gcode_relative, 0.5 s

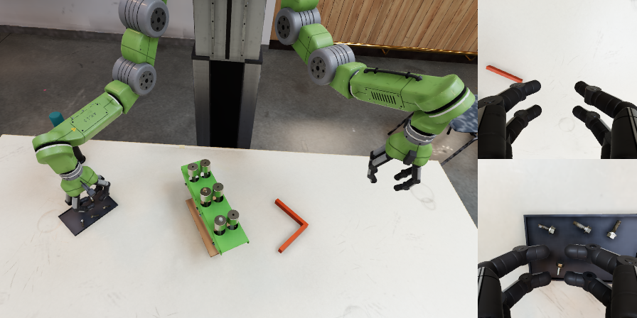R 465 -391 777, -3 10 -99, 78 -62 -9, 16, tips 18 -16 131, 18 16 131, -18 15 130, -18 -16 130. L 499 441 1019, 0 0 -100, 35 94 0, 42, tips 18 29 147, 18 -29 147, -18 -29 146, -18 29 147. Base. Camera 970 25 1591, -66 4 -75, -2 100 7

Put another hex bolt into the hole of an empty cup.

T1 G91 G1 X1.3 Y0.0 Z-11.6 A0.4 B-0.5 C-0.5 S15.6
T2 G91 G1 X0.0 Y0.0 Z0.0 A0.0 B0.0 C0.0 S41.6
